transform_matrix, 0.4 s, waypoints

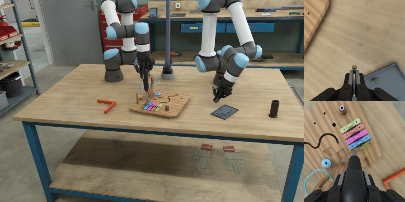R 472 -59 213, 0 1 -100, 73 -68 0, 30. L 465 367 70, -8 -41 -91, -40 85 -34, 3. Camera 1915 318 796, -87 -21 -46, -21 98 -5
right matrix: 0.678 0.735 0.005 0.472 0.735 -0.678 0.005 -0.059 0.007 0.000 -1.000 0.213; gripper: 0.030
left matrix: -0.911 -0.404 -0.083 0.465 -0.340 0.849 -0.405 0.367 0.234 -0.341 -0.910 0.070; gripper: 0.003

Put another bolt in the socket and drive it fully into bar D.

right matrix: 0.678 0.735 0.006 0.472 0.735 -0.678 0.008 -0.059 0.010 -0.001 -1.000 0.210; gripper: 0.021
left matrix: -0.652 -0.747 -0.132 0.458 -0.465 0.532 -0.708 0.324 0.599 -0.400 -0.694 0.080; gripper: 0.000
